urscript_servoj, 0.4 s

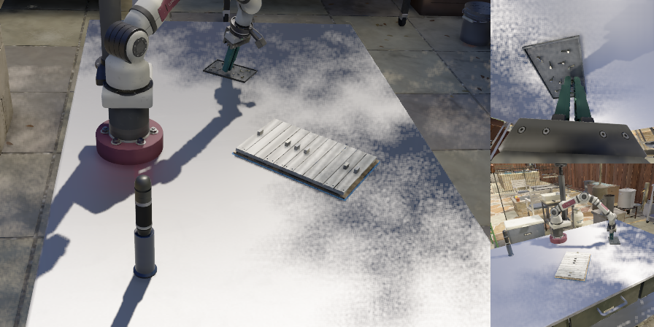R joints -47 58 75 9 55 -115, 292 421 26, -19 23 -96, -75 -66 -1, 6. Camera 69 -1439 925, 13 82 -56, 99 -12 7
servoj([-0.8261, 1.0040, 1.3077, 0.1586, 0.9586, -2.0046])
rq_move(236)

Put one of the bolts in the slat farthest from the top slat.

servoj([-0.7677, 0.8640, 1.4267, 0.0080, 1.0067, -1.9440])
rq_move(255)
